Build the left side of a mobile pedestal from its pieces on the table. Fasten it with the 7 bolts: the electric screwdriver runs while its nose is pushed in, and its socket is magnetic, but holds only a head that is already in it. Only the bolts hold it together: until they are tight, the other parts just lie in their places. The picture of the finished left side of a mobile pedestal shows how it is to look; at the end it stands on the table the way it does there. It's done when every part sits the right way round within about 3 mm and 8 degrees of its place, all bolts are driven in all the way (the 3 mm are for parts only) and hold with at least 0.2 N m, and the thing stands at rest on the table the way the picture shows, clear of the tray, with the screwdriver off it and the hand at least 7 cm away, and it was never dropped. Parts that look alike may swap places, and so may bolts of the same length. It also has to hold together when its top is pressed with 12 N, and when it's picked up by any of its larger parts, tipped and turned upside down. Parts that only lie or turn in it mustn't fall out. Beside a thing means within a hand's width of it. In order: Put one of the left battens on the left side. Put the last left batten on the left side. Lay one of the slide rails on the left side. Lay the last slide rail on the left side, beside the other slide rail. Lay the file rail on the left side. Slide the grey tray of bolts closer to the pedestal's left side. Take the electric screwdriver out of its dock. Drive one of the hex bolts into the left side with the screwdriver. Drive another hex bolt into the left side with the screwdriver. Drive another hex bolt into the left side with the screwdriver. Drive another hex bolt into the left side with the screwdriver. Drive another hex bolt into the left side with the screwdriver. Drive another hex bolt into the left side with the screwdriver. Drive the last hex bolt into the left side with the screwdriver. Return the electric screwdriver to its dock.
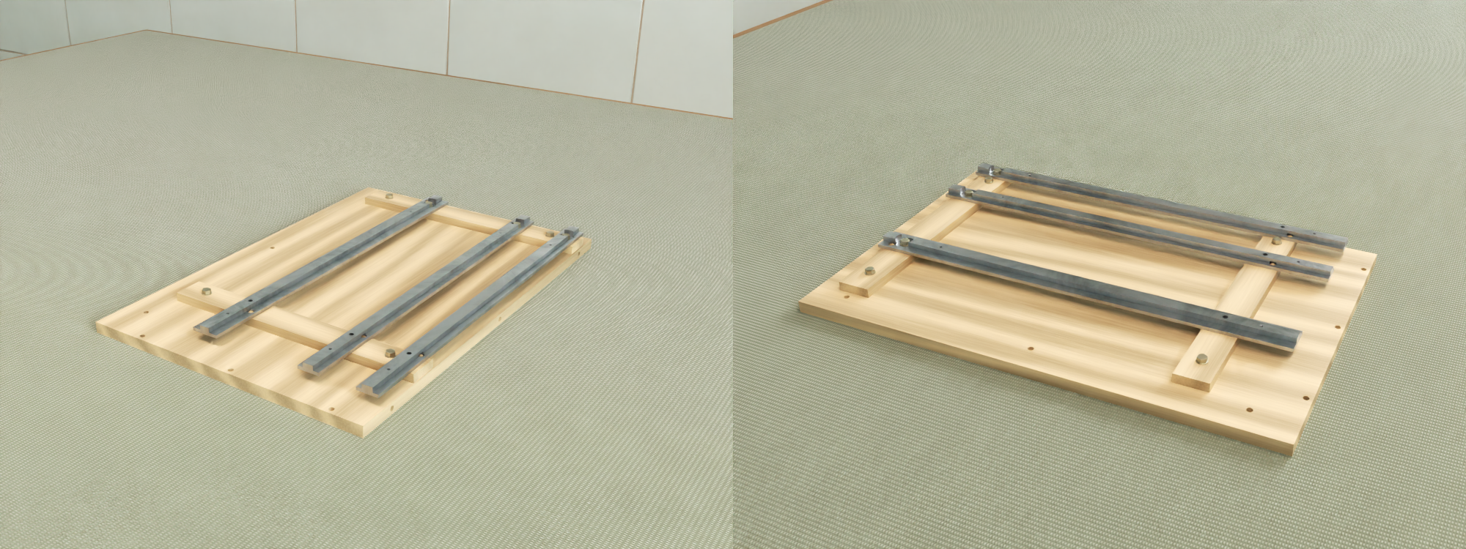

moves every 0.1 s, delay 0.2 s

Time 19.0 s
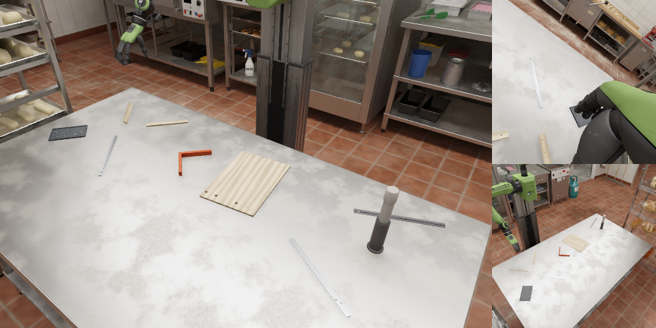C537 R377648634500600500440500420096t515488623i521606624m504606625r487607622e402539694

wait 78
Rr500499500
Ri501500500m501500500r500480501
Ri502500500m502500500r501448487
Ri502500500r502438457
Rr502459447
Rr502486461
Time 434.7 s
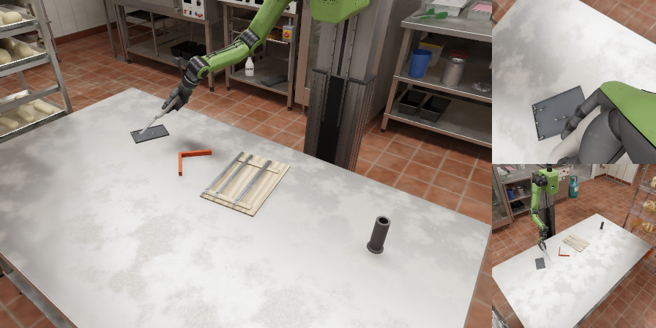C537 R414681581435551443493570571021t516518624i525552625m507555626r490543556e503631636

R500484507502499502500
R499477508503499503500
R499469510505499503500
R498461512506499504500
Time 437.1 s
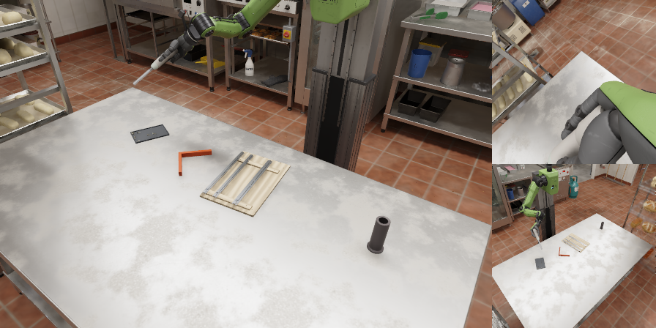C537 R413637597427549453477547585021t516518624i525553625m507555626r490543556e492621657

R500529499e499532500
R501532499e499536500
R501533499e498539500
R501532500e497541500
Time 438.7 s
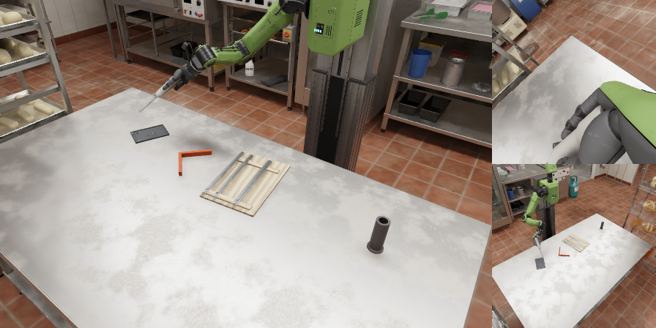C537 R413666597427549453477547585021t516518624i525553625m507555626r490543556e492649657

R501514499e500517500
R501521499e500524500
R500526499e500528500
R500531500e500532500
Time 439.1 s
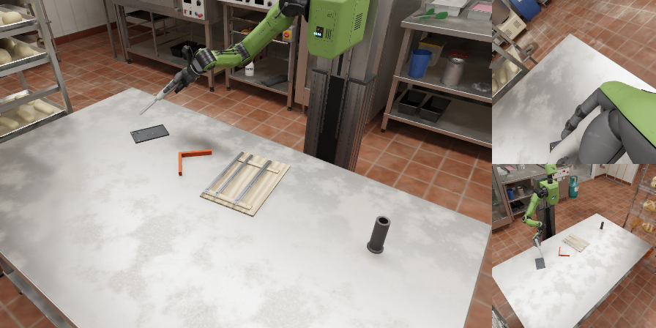C537 R413671597427549453477547585021t516518624i525553625m507555626r490543556e492655657

R501533500e499536500
R501533499500500501500e498539500
R501531499e497541500
R501528499e495540500
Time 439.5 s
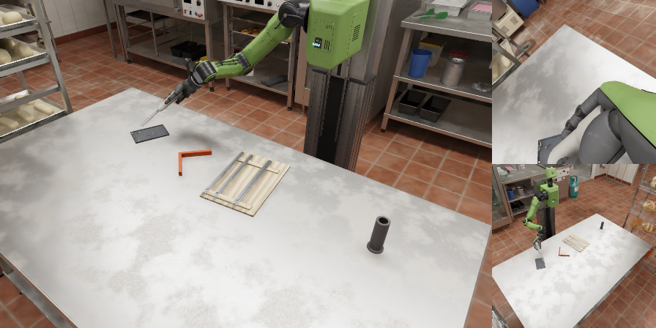C537 R413685597428550452477548585021t516518624i525553625m507555626r490543556e493665657

R502522500e495538500
R502516500e494532500
R501508499e494524499
Ri497490496
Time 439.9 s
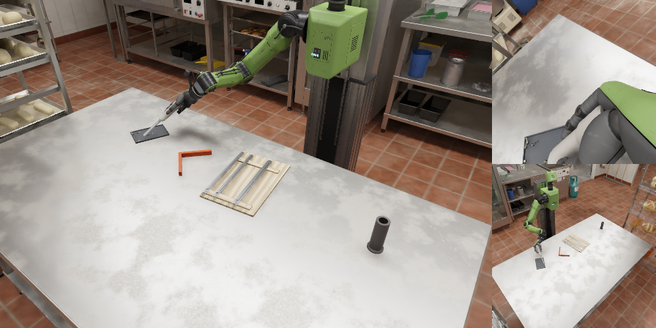C537 R413695597428550452477548585021t516518624i525553625m507555626r490543556e494675657

hold
hold
hold
hold
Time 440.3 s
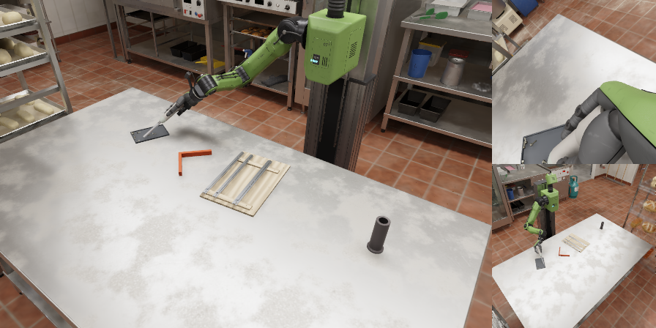C537 R413695597427549452477548585020t516518624i525552625m507555626r490543556e493678657

R500500501500500500500
hold
R501499500
Rt502519496
hold
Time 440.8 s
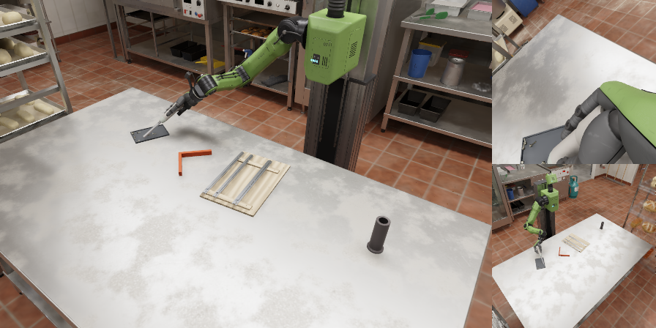C537 R413696597427549452477547585020t516518624i525552625m507555626r490543556e493678657

Rm499488494
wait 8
Rm498487493
hold
hold
hold
hold
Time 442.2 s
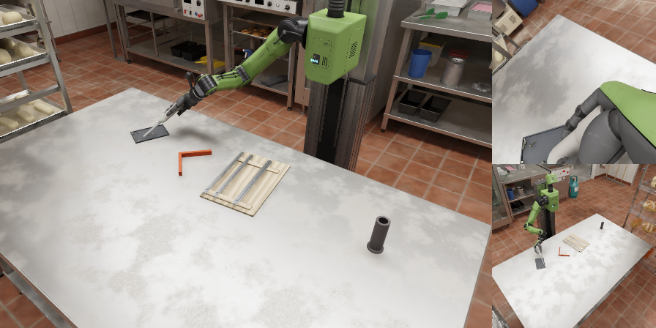C537 R413696597427549452477547585021t517518624i525552625m508555626r490543556e493678657

Rt502519496
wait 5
R499500498500500499500
R495501495500501498500
R492503492499502497500
R493505493499502497500
R496504495
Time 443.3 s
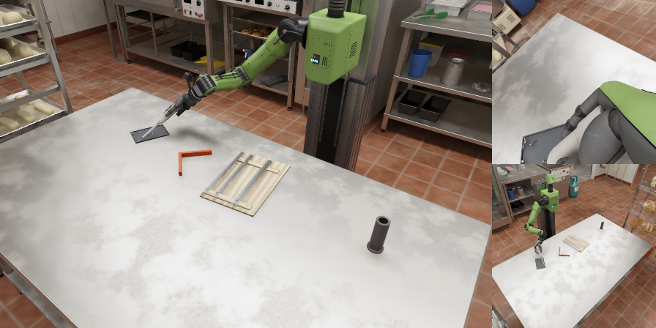C537 R411696596428551453479548585021t517518624i525552625m508555626r490543556e492679653

R498501498
hold
hold
R501500500500500500500
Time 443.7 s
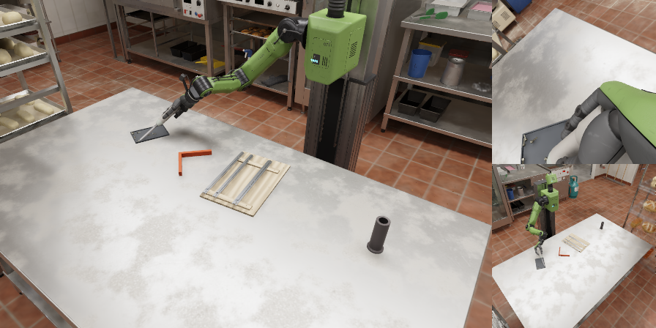C537 R410698594428552453480549585021t517518624i525552625m508555626r490543556e492680651

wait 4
R500499499
Ri496491496
R501499498
hold
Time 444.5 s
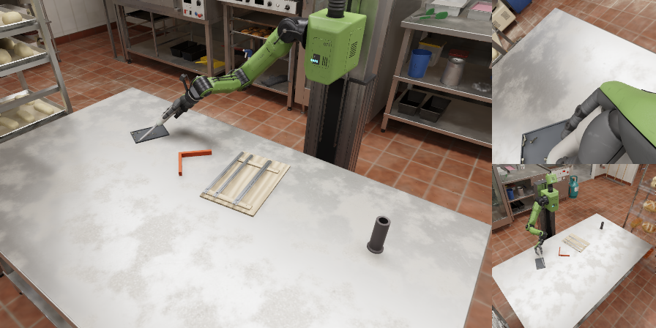C537 R410698594428552453480549585021t517518624i525552625m508554626r490543556e492680651

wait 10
R500500499t501519496
R499500499
R498499498
R498499498
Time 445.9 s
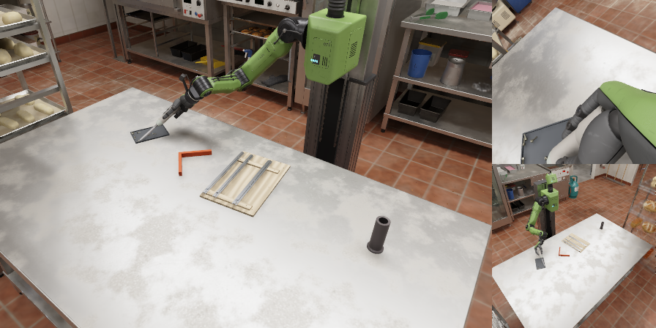C537 R410698594428552453480549585021t517517624i524553625m508554626r490543556e492680650

R498499498t500519496
R498499498500499500500
hold
R498499498501500499500i498491497m498488494
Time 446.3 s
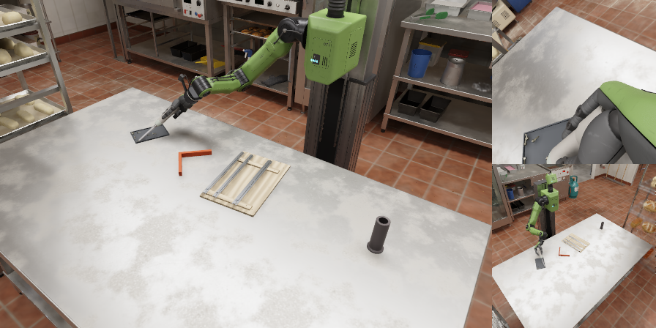C537 R409698594428552453480549585021t517517624i524553625m508554626r490543556e491680649

hold
Rm498487493
R499500499
hold
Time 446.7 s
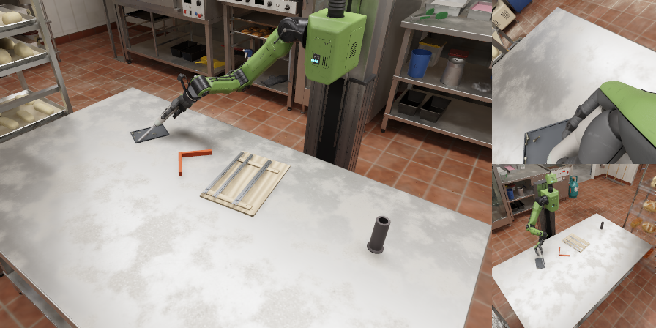C537 R408697593429553453481549585021t516517624i524553626m508554626r490543556e491680649

Rt501520496
hold
hold
hold
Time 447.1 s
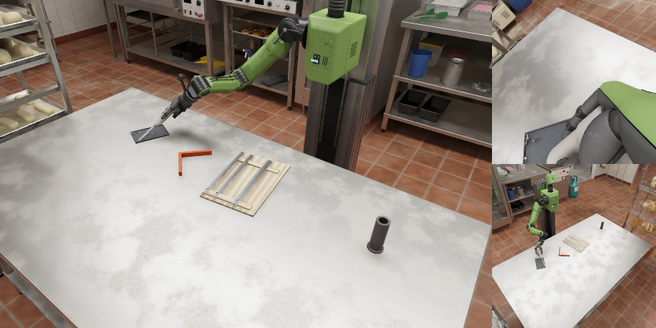C537 R408697593429553454481549585021t516517624i524553626m509554625r490543556e491680648

R499500499500499500500
R498500501501497501500
R497499502502496502500
R497498501502496502500
R498497500i498492497m496487493
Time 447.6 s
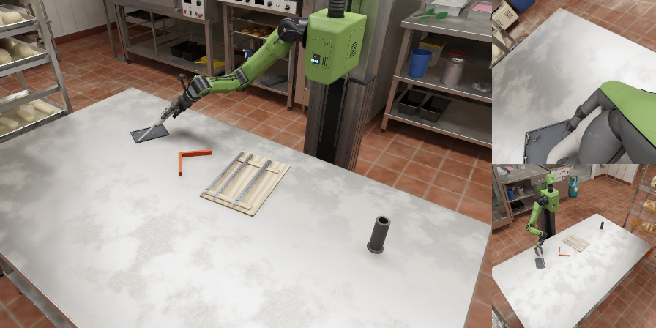C537 R408697594429552452477547585021t516517624i524553626m509554625r490543556e491679650

R499496499
R499495498
R500496498m499488494
hold
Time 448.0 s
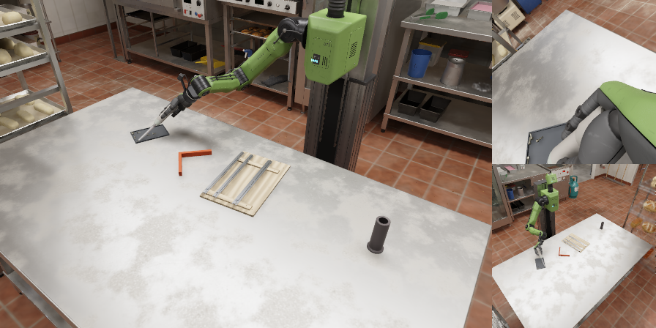C537 R407696594430552452475546585021t516517624i524553626m506554625r490543556e490679650

R501498500500499500500
R502498500m498487493
R503498501500499501500
R503498502
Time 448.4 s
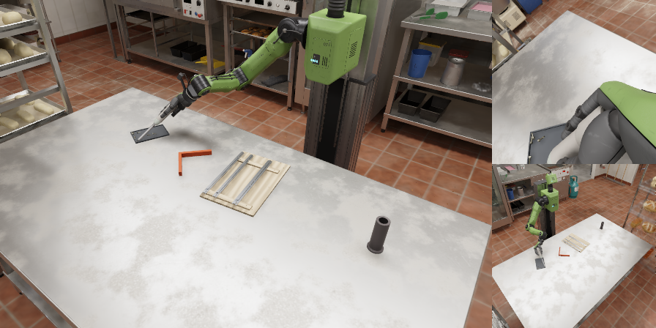C537 R407695594430552451475545585021t516517624i524553626m507554626r490543556e490679651

R504498503501499501500m500488494
R505498503m500489494
R506499504m499488494
R505500504501499501500
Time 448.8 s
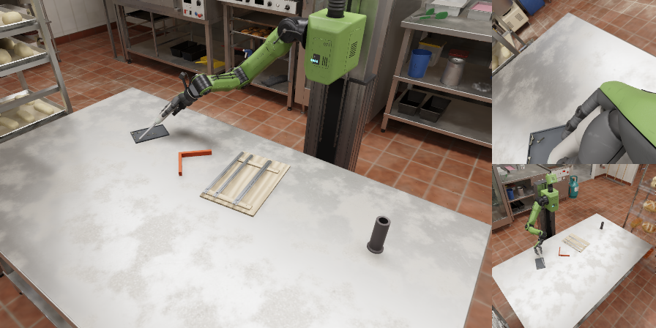C537 R409695595430552451473544586021t516517624i524553626m507554626r490543556e491678653

R504499505502499501500
R503498507502499501500m500489494
R502498507502499502500
R502499507502498502500
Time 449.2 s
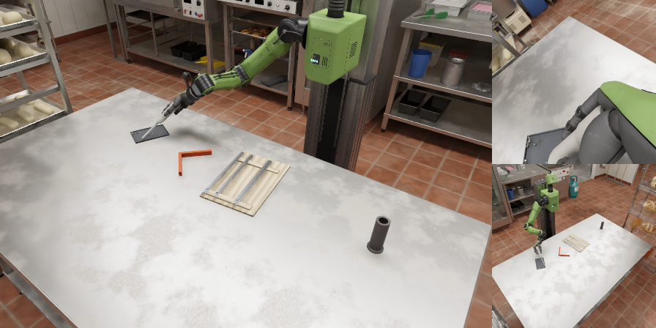C537 R410695597429552452472542586021t516517624i524553626m505554626r490543556e491677656

hold
hold
hold
hold
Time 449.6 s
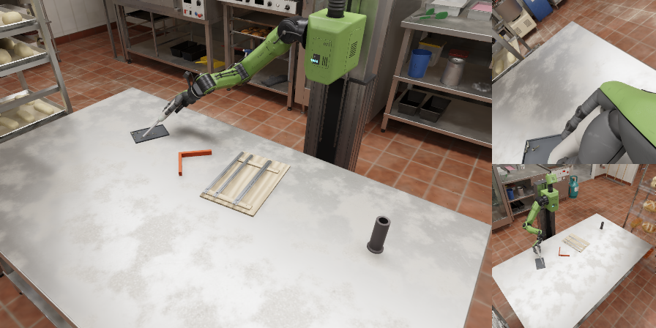C537 R411695599429551452469539587021t516517624i524553626m506554626r490543556e491676659

hold
Rt501520496
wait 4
Rt500520496
Ri498492496
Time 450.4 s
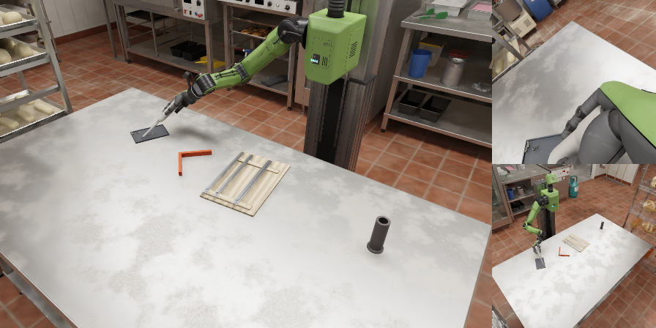C537 R411695599429552452470540587021t516517624i524553626m506554626r490543556e491676659

hold
hold
hold
Ri497492497
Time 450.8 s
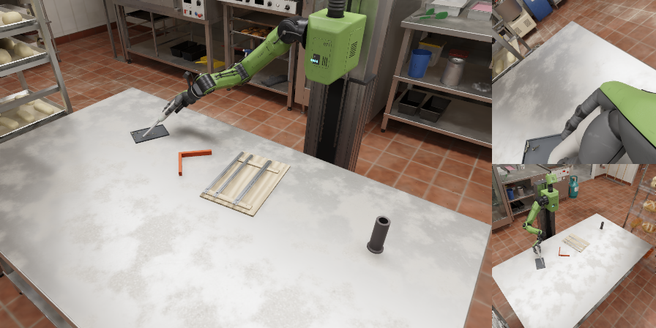C537 R411695599429552452470540587021t515517624i525552625m506554626r490543556e491676659

hold
hold
hold
hold
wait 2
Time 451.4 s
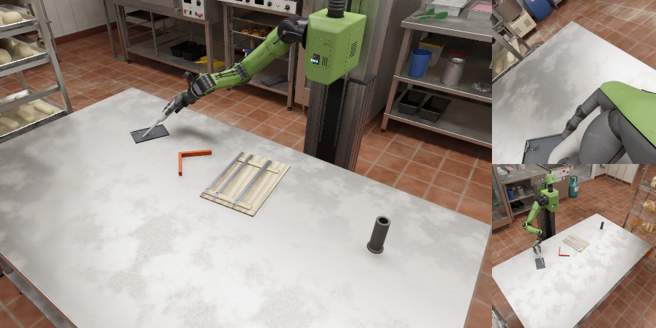C537 R411695599429552452470540587021t515517624i524553625m506554626r490543556e491676659

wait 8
R500495498501499500500
R500490495502499500500
R501483491503497500500
R502479486505495499500
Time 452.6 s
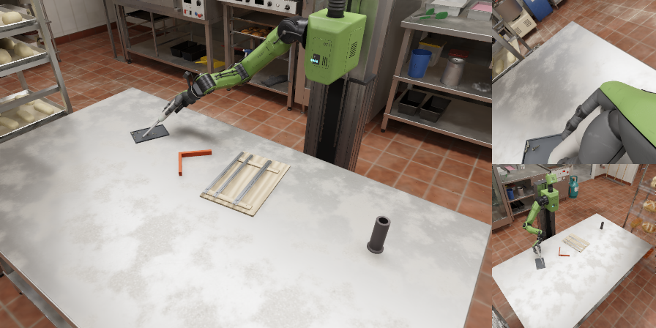C537 R410694599430552452469539587021t515517624i524553625m506554626r490543556e491676658

R503478478507491498500
R505480470508488496500
R507484466508485495500
R507486465508484495500
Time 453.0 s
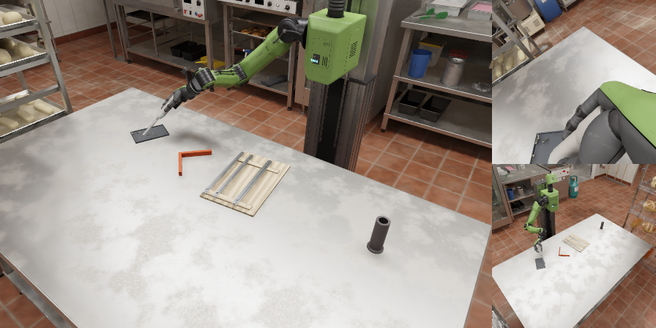C537 R411686592436558449461533586021t515517624i524553625m506554626r490543556e488677650

R507488466509484495500
R508488467509483495500
R508489468508483496500
R508489468508483496500
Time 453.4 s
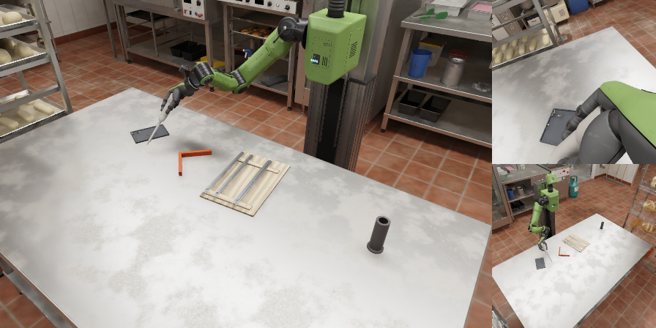C537 R415681577453569445445526579021t515517624i524553625m506554626r490543556e487679635

R508489469507483496500
R508490469507483497500
R508491469507482498500
R509492470507482498500
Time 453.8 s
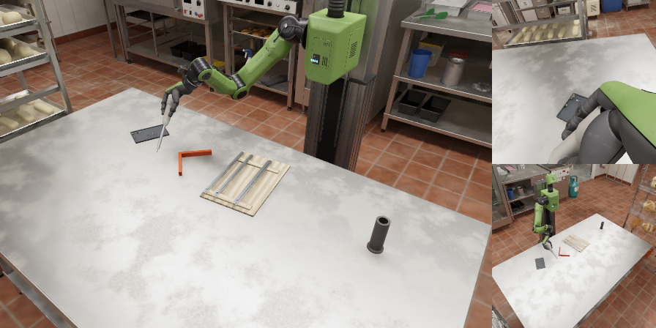C537 R418677564471578444428521566021t515517624i524553625m506554626r490543556e486678622

R509492470507482499500
R509492470506482499500
R510492469506482500500
R511493469505482500500
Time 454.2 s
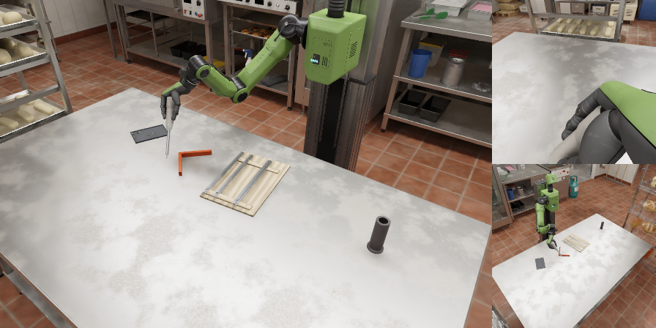C537 R422674552487584447413517547021t515517624i524553625m506554626r490543556e487675611

R511493469505482501500i498491497
R511493470505482501500
R512493470505481502500
R514492470505481502500
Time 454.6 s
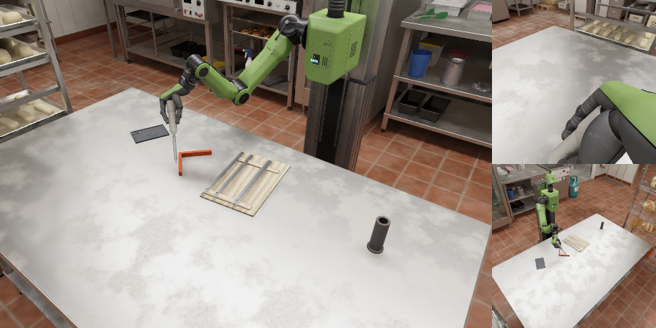C537 R427672539500588453404513524021t515517624i524552626m506554626r490543556e488672600

R515493470504482503500
R515493470504482503500
R515495471504482503500
R516494471504482504500
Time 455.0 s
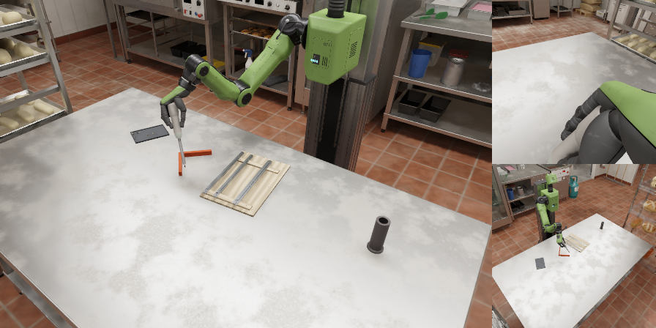C537 R433670527509591461400509499021t515517624i525552626m506554626r490543556e491669591

R517494471504481504500
R518494471504481505500
R518495472504482505500i497491496
R518497472503482505500
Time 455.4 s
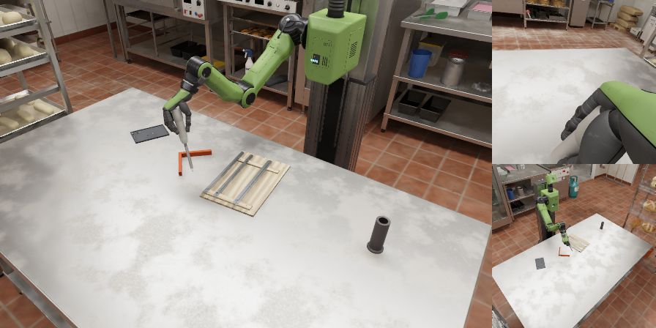C537 R439668515513595470404504472021t515517624i525552626m506554626r490543556e494666582

R518497472503482505500
R519498473503482506500
R519496475503482506500
R520497476503483506500
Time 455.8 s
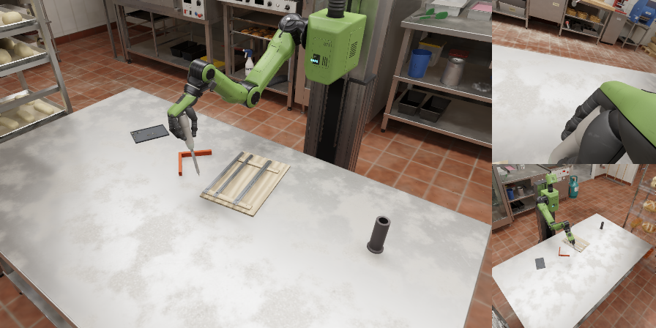C537 R446667504512597479414499448021t515517624i524552625m506554626r490543556e499662575

R520497477503483507500
R521499478503483507500
R519499480503484506500
R516500482502487506500
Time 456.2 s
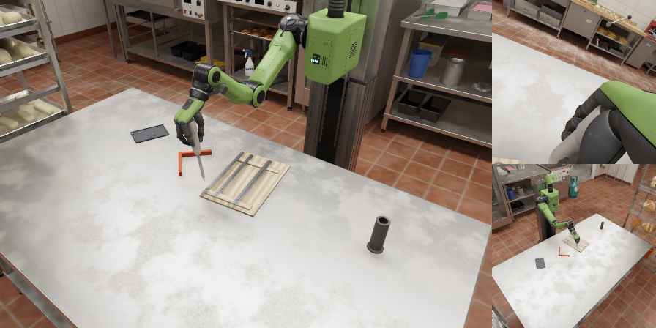C537 R454667495507599486431495428021t515517624i524552625m506554626r490543556e503659569

R512499486502489505500
R511500490501492503500t502520496
R508499493501494502500
R506500495501495502500
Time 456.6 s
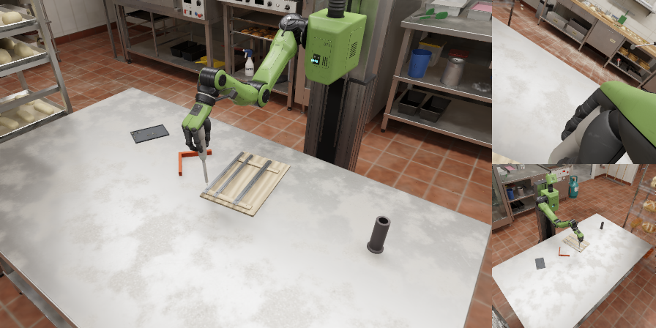C537 R460667488501600490445493416021t515517624i524552625m506554626r490543556e506657566

R505499495500496502500t501520496
R505501496500497501500
R505502496501497501500
R504502496501497501500
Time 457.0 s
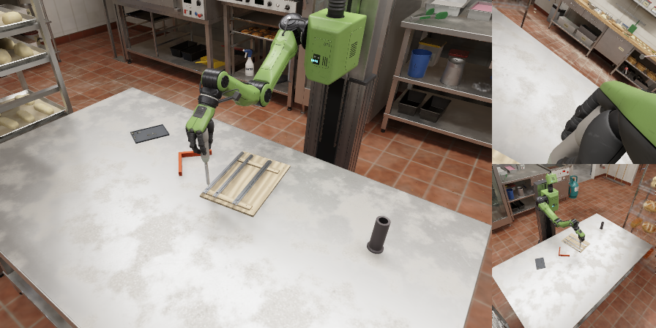C537 R462667485499600491451491413021t516517624i524552626m506554626r490543556e508657565

R503501497500497501500
hold
R501499500500500500500
hold
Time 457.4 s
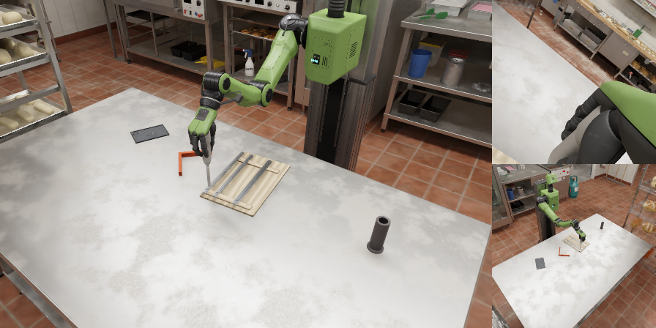C537 R463669484497600492455492411021t516517624i524552626m506554626r490543556e509657565

hold
hold
Rt500520496
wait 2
R500499500
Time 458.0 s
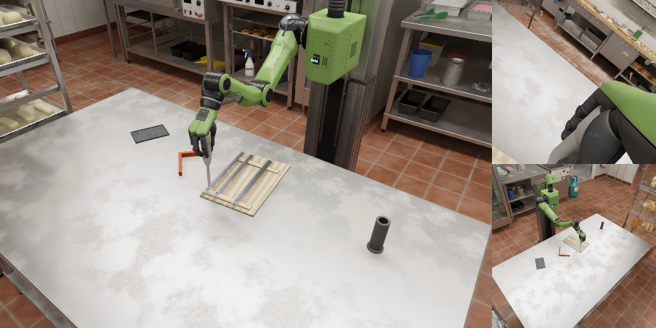C537 R463669484498600492455492411021t515517624i524552625m506554626r490543556e508657565

R500502500i497490496
R499503500
R500504500
R500502500
R501501501
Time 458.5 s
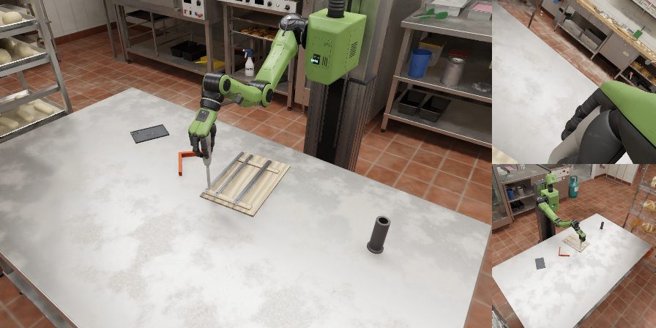C537 R463670484497600492455492411021t515517624i524552626m506554626r490543556e509657565

R501500501
R500502501
R500503500
hold
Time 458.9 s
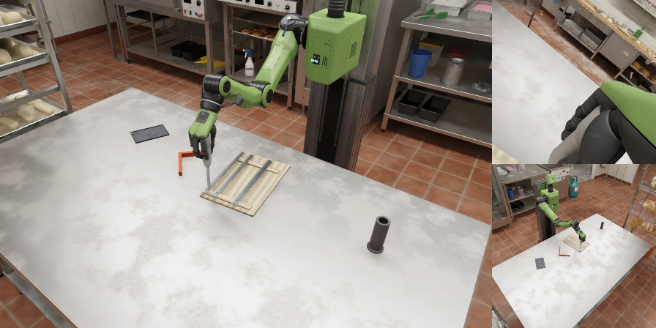C537 R463671484498600492455492411021t515517624i524552626m506554626r490543556e509658565

hold
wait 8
R501499498
Ri497490495
R502499497
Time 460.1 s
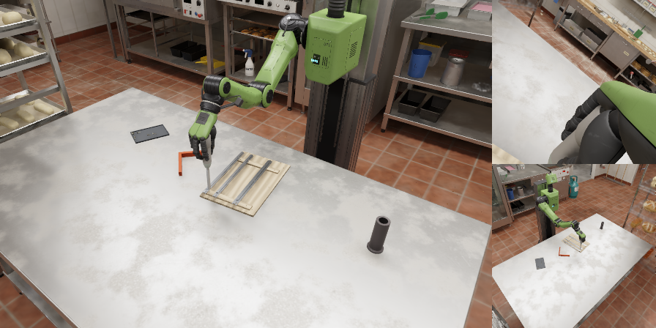C537 R463672484498600492455492411021t515517624i524552626m506554626r490543556e509658565

R502499498499499501500
R501499498t502520496
R501499499500500500500
hold
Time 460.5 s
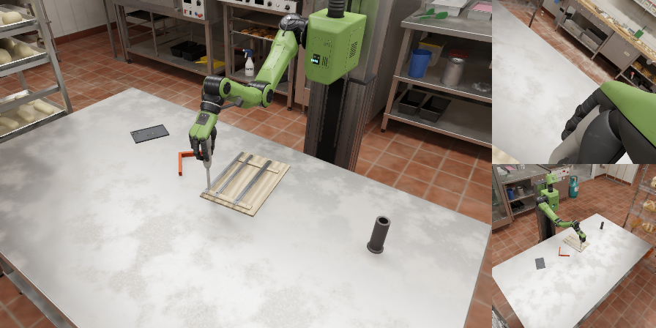C537 R464672483497600491455491411021t515517624i524552625m506554626r490543556e509658565

hold
R500499502
R500499503
R500500503
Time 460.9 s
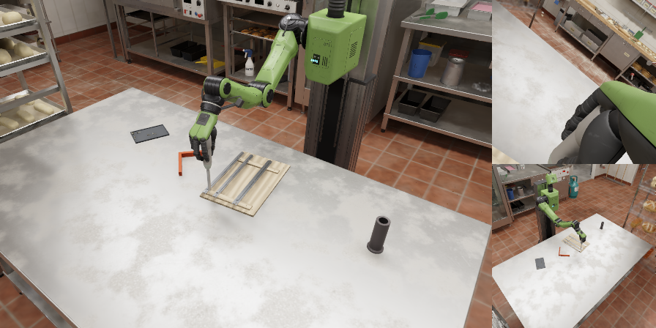C537 R464672483497600492455491411021t516517624i524552625m506554626r490543556e509657565

hold
R499500501
Rt500519497
hold
